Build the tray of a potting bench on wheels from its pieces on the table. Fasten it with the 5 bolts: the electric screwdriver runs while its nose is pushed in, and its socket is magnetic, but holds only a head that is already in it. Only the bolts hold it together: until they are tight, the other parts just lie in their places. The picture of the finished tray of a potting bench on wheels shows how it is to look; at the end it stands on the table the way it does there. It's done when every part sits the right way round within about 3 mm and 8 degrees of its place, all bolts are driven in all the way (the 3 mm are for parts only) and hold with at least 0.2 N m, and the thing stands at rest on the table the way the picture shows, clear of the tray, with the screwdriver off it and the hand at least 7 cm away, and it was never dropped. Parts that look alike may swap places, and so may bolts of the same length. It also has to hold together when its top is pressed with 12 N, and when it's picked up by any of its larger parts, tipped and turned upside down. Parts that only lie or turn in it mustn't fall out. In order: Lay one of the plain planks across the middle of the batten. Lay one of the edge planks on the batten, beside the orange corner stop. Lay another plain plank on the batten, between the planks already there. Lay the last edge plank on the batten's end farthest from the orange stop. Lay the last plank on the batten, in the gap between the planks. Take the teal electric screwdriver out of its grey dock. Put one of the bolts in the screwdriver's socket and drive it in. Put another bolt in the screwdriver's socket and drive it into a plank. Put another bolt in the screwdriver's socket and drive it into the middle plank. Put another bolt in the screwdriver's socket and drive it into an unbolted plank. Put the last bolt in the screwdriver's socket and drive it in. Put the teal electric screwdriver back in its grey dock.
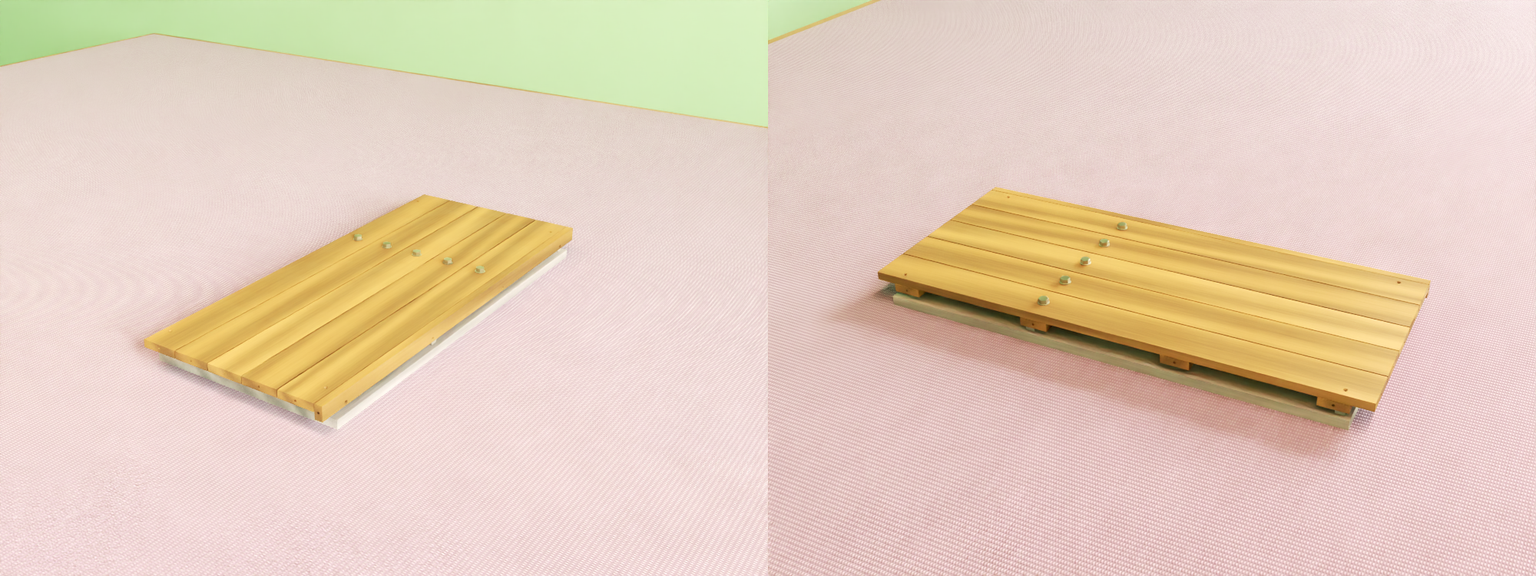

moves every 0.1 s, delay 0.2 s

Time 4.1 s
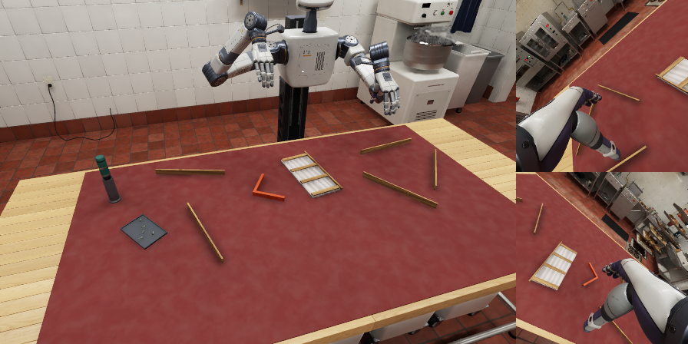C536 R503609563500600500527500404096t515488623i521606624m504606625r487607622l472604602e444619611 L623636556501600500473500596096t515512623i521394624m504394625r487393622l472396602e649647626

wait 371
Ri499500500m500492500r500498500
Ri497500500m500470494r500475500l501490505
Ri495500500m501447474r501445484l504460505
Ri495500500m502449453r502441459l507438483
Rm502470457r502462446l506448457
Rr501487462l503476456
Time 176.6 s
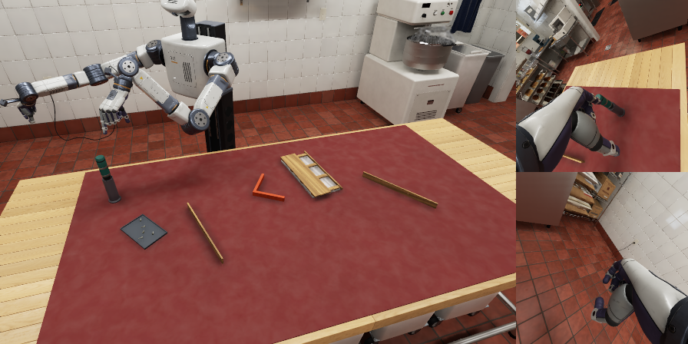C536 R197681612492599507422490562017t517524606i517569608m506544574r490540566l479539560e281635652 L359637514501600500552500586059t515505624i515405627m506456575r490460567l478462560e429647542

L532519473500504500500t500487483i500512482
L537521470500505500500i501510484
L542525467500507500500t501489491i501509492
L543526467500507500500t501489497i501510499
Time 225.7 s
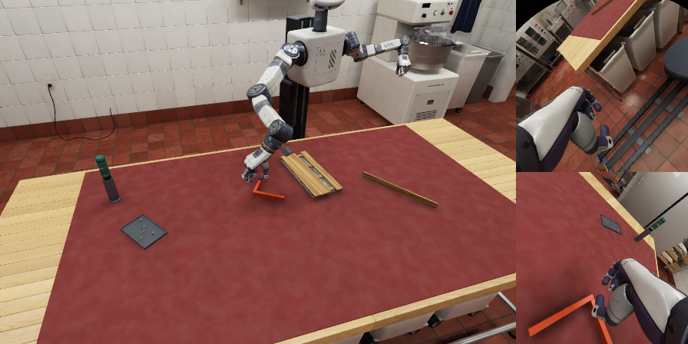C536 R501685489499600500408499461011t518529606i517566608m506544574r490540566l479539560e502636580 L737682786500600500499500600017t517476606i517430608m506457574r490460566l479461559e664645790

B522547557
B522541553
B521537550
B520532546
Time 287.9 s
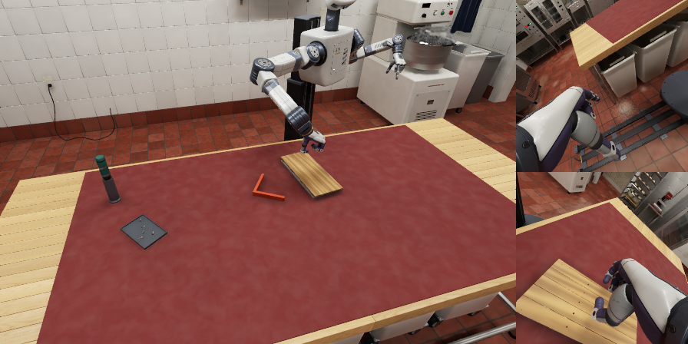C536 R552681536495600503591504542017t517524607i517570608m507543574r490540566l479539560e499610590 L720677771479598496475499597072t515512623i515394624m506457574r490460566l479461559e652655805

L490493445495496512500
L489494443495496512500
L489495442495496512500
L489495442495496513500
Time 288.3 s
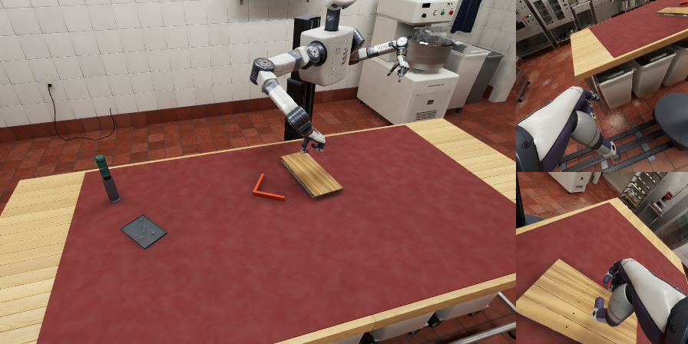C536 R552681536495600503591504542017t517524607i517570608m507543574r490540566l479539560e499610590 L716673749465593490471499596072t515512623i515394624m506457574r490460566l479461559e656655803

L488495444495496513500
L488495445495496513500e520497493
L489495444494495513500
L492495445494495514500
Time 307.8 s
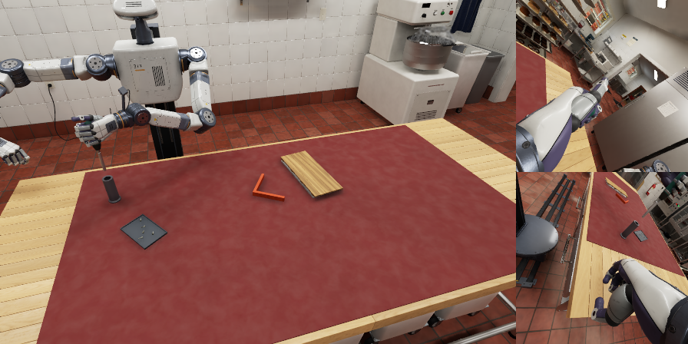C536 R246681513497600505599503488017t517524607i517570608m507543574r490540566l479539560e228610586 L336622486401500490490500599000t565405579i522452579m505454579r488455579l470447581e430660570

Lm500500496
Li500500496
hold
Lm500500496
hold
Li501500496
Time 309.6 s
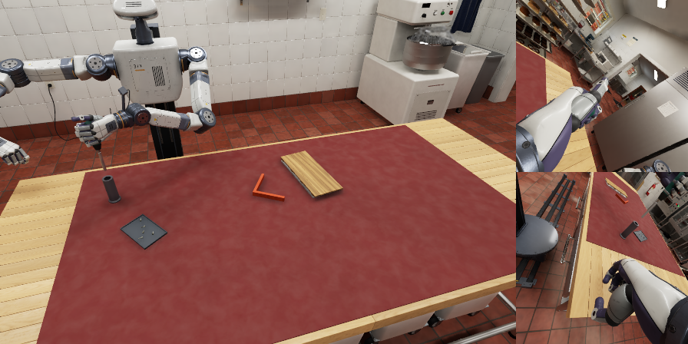C536 R246680513497600505599503488017t517524607i517570608m507543574r490540566l479539560e228610587 L336622486401500490490500599000t565405579i522454578m505455578r488456578l470448580e430660570

R500470500
R500469500
R500470500
R501475501
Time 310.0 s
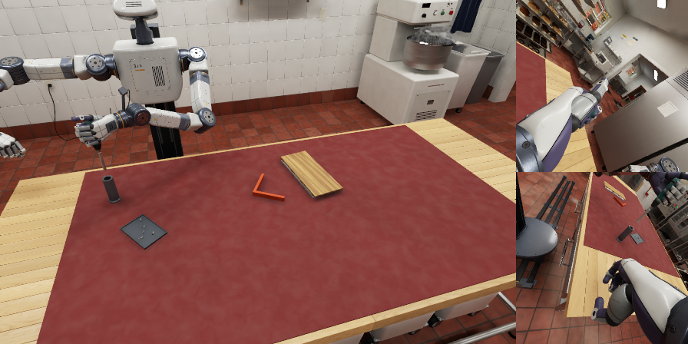C536 R246670513497600505599504488017t517524607i517570608m507543574r490540566l479539560e227608588 L336622486401500490490500599000t565405579i522454578m505455578r488456578l470448580e430660570

R501481501
R500488500
R500495500
hold
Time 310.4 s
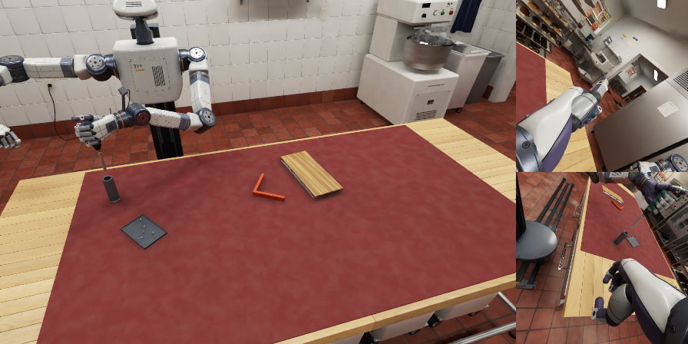C536 R246660513497600505599504488017t517524607i517570608m507543574r490540566l479539560e227606589 L336622486401500490490500599000t565405579i522454578m505455578r488456578l470448580e430660570

hold
hold
hold
B500503504
B500510514
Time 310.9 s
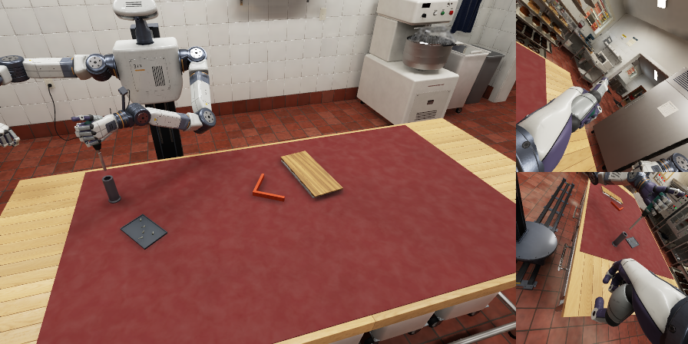C536 R246659513497600505599504488017t517524607i517570608m507543574r490540566l479539560e227607589 L336622486401500490490500599000t565405579i522454578m505455578r488456578l470448580e430660570

B500521529
B500532544
B501542557
B503548566
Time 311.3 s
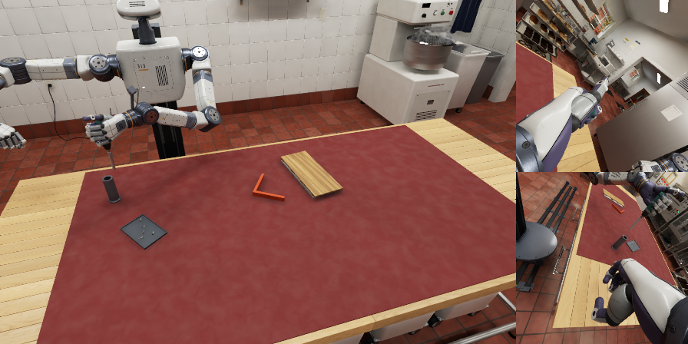C536 R254660509498600505600503492017t517524607i517570608m507543574r490540566l479539560e233607585 L345622486401501486486500599000t565405579i522454578m505455578r488456578l470448580e437660574

B505553572
B508555575
B512555576
B514551572
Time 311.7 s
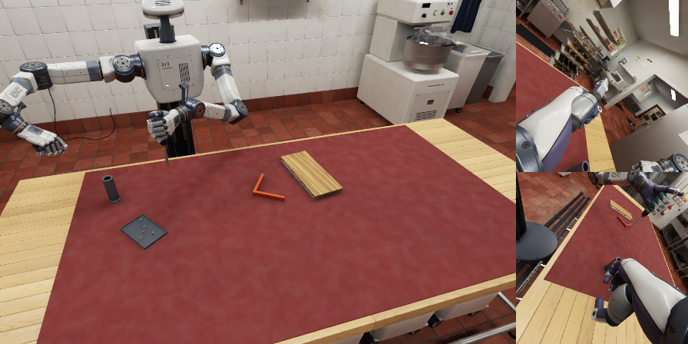C536 R306659496496600505599503513017t517524607i517570608m507543574r490540566l479539560e264607568 L401622492406501466466500594000t565405579i522454578m505455578r488456578l470448580e467660594

B515546567
B515539558
B513530547
B510521533
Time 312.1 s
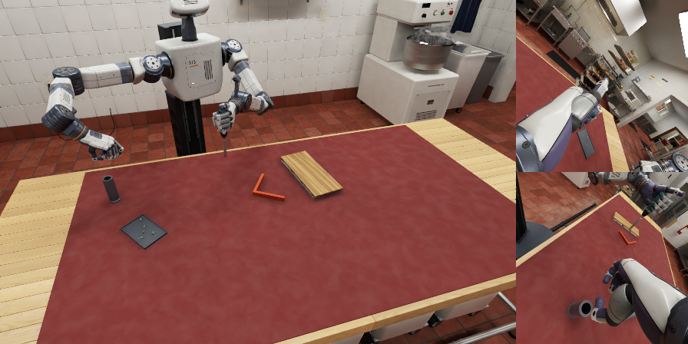C536 R361659489495600504594504533017t517524607i517570608m507543574r490540566l479539560e305607551 L454622504415500447447500585000t565405579i522454578m505455578r488456578l470448580e498660619

L496499499 B506511518
hold
B499498500
hold
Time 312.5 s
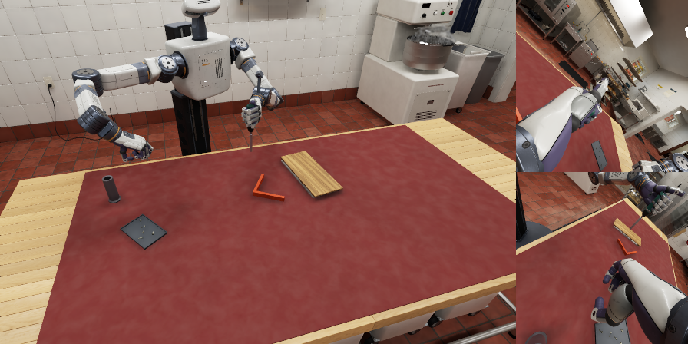C536 R384659488494600503591504541017t517524607i517570608m507543574r490540566l479539560e327607544 L475622512420500440440500580000t565405579i522454578m505455578r488456578l470448580e511660632

hold
hold
hold
hold
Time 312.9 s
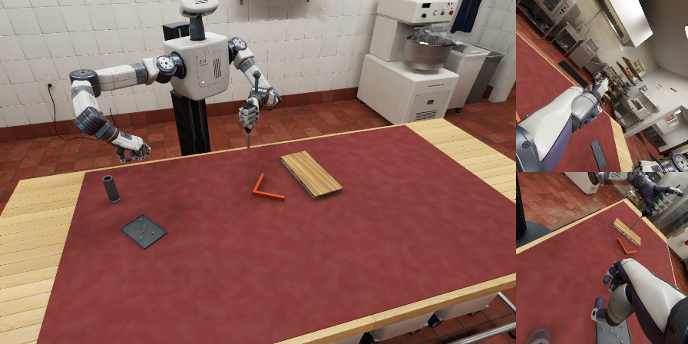C536 R381659488495600503591503541017t517524607i517570608m507543574r490540566l479539560e326607544 L473622511420501440440500580000t565405579i522454578m505455578r488456578l470448580e510660632

hold
hold
hold
hold
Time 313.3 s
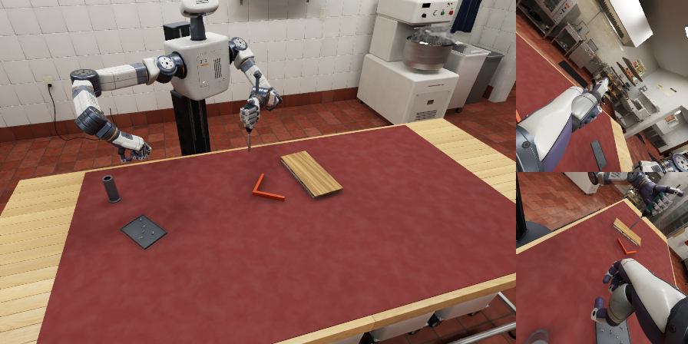C536 R382659488495600503591503541017t517524607i517570608m507543574r490540566l479539560e327607544 L473622511420501440440500580000t565405579i522454578m505455578r488456578l470448580e511660632

hold
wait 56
Rt500503500i500497500
R500502496500501500500t500505500i501490500
R501506490501504500500t501505500i501495500
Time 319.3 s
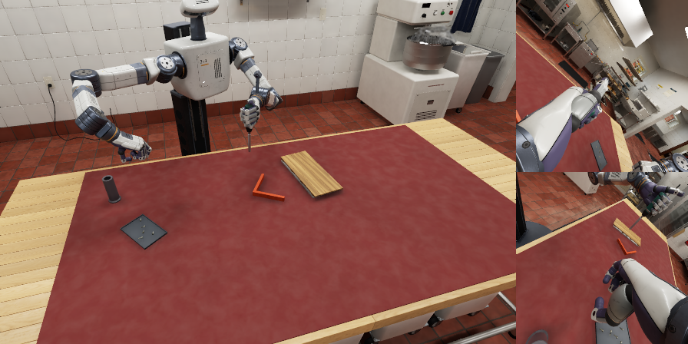C536 R382659488495600503591503541017t517524607i517570608m507543574r490540566l479539560e327607544 L473622511420500440440500580000t565405579i522454578m505455578r488456578l470448580e511660632

R502510483502507500500i501495500
R502512477502511500500i500497500
R503513475502515500500t500501500
R503514474503518499500t500503500i500498500
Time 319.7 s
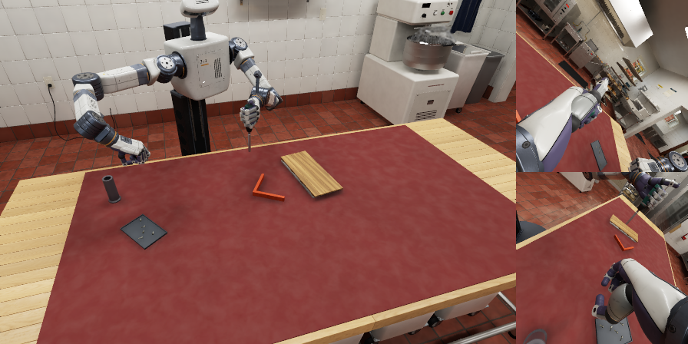C536 R382662484495600505594503535008t518530607i518562608m507543574r490540566l479539560e328609542 L473622511420500440440500580000t565405579i522454578m505455578r488456578l470448580e511660632

R504514475503519499500t500504500
R503513475503520499500t500501499i500498499r500500499
R503512477503520499500t500503498i501495498m500500498r500500498l500500498
R503511479503520498500t500505497i501493497m500500497r500500497l501500497
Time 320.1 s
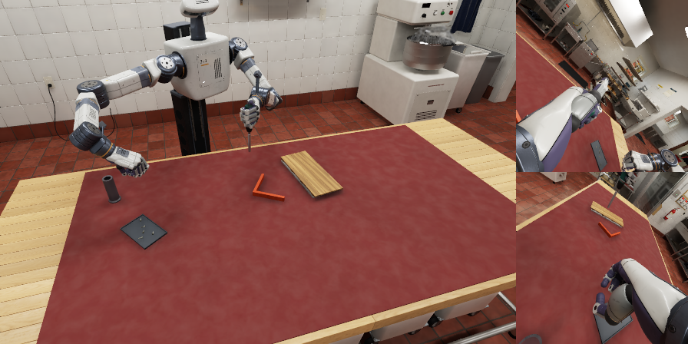C536 R384667474498599511599501512004t518533607i518560608m507543574r490540566l479539560e333616538 L473622511420500440440500580000t565405579i522454578m505455578r488456578l470448580e511660632

R503509480503520498500m500500497r500500497
R502508480503520498500t500499501i500504501m499500502r500500502l500500502
R502508480503520498500i499506502m499500502r500500502l500500502
R502510480503520497500i499505502m500500502
